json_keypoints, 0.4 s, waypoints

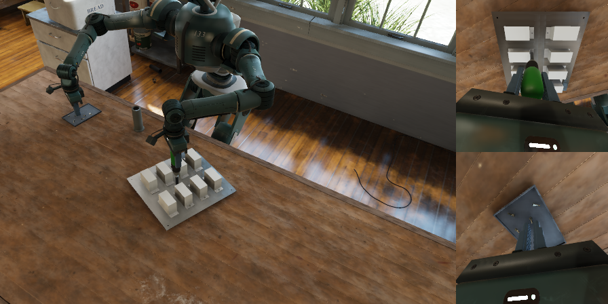R 504 -337 25, 0 0 -100, -28 -96 0, 8. L 519 327 179, 0 0 -100, -42 -91 0, 35. Base. Camera 1137 1023 1091, -58 -44 -68, -65 76 5
{"right": {"points": [504.4, -336.6, 144.6, 508.4, -323.7, 24.6, 500.5, -350.2, 24.6]}, "left": {"points": [519.0, 326.8, 299.0, 507.5, 302.2, 179.0, 530.2, 351.9, 179.0]}, "base": [0.0, 0.0, 0.000]}

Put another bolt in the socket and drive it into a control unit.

{"right": {"points": [505.4, -337.5, 137.2, 509.7, -324.1, 17.1, 501.3, -351.7, 17.2]}, "left": {"points": [517.2, 320.9, 350.5, 513.0, 311.8, 230.5, 521.5, 330.2, 230.5]}, "base": [0.0, 0.1, 0.000]}
